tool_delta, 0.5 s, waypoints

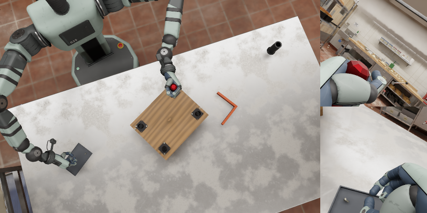R -442 1345 -51, 37 87 31, 60 3 -80, 0, tips 15 31 91, 15 49 92, 5 36 62, -8 34 56. L 27 1038 193, -43 -8 -90, -90 10 42, 0, tips 30 -54 86, 16 -29 60, 5 -28 60, -7 -25 56. Base. Camera 1418, 0 99 15, 100 0 0

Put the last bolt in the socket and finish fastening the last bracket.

R502501501t500500500i500499500m500500500r500499499 L499497498500500500500t499499499i502491486m499490489r499490488 B497463540
